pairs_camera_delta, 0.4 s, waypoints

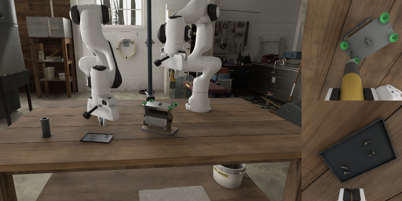R -244 114 1059, 0 96 26, -80 -16 57, 2. L 116 -131 1073, -1 96 27, -46 -25 86, 32. Camera 473, 1 -96 -27

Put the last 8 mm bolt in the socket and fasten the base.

R: position x=+11 y=-21 z=+10 rotation rx=-0.7 ry=+33.7 rz=+10.6 grip=+1 | L: position x=+0 y=+4 z=+1 rotation rx=-0.4 ry=+0.0 rz=-0.2 grip=-31
